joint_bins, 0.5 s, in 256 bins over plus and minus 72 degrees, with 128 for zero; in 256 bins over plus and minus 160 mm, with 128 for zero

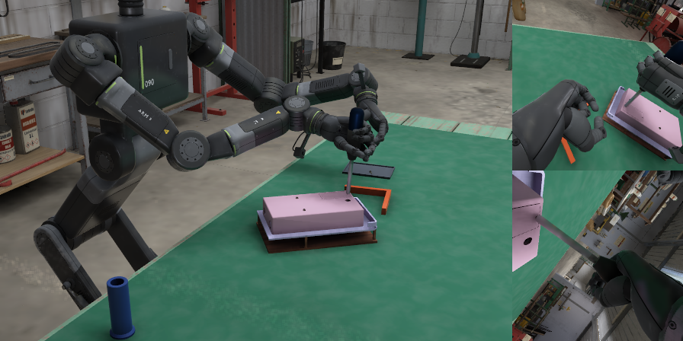R joints 45 -17 -51 65 -46 -67 -23, 620 68 212, 70 -70 -15, 68 72 -14, 0, tips 16 43 122, 23 52 125, 7 51 123, -10 37 75, -23 36 72. L joints 36 35 -9 75 82 -77 15, 544 258 172, -20 -77 -61, -98 13 16, 2, tips 17 -34 106, 18 -60 108, 7 -43 74, -10 -40 66, -21 -39 59. Torso joints 311. Base. Camera 1081 -1256 719, -46 81 -37, 87 49 -1

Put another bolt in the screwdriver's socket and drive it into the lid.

128 128 128 128 128 128 128 0 128 128 128 128 128 128 128 128 128 128 128 128 128 128 128 128 128 128 128 128 128 128 7 128 128 128 128 128 128 128 128 128 128 128 128 128 128 128 128 128 128 128
